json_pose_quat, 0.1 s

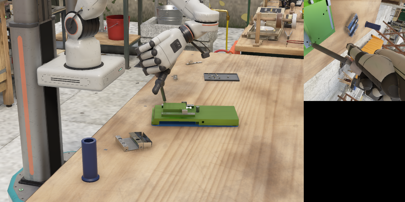R 410 -331 925, -90 5 -44, 4 -98 -21, 0, tips 93 135 112, 31 52 96, 8 51 81, -16 50 78, -41 60 91. Base. Camera 951 -1918 1415, -27 90 -34, 96 29 0
{"arm": {"position": [0.410, -0.331, 0.925], "rotation": [0.078, -0.844, -0.075, 0.525], "gripper": 0.000, "thumb": [0.093, 0.135, 0.112], "index": [0.031, 0.052, 0.096], "middle": [0.008, 0.051, 0.081], "ring": [-0.016, 0.050, 0.078], "little": [-0.041, 0.060, 0.091]}, "base": [0.000, 0.000, 0.000]}

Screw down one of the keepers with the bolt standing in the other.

{"arm": {"position": [0.412, -0.331, 0.924], "rotation": [0.078, -0.846, -0.075, 0.522], "thumb": [0.092, 0.136, 0.113], "index": [0.031, 0.053, 0.093], "middle": [0.008, 0.052, 0.079], "ring": [-0.017, 0.051, 0.076], "little": [-0.041, 0.060, 0.090]}}
